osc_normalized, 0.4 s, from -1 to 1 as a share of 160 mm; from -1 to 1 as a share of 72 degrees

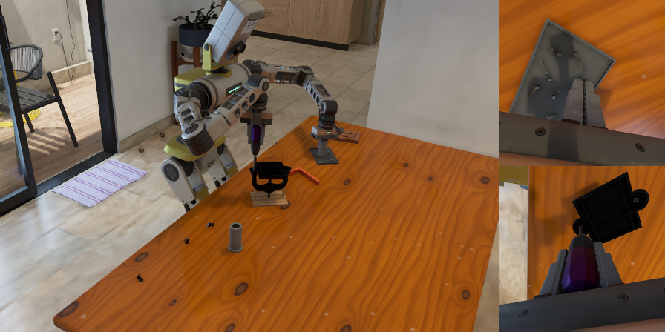R 320 -183 249, 0 1 -100, 90 44 0, 32. L 398 273 32, -2 -10 -100, -57 -81 9, 2. Base. Camera 1086 -1568 993, -44 77 -47, 86 51 3

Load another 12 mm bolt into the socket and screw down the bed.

[-0.003, 0.001, -0.003, 0.000, 0.000, 0.000, 0.60, -0.280, -0.459, 0.139, -0.335, -0.005, -0.293, 1.00, 0.000, 0.000, 0.000]
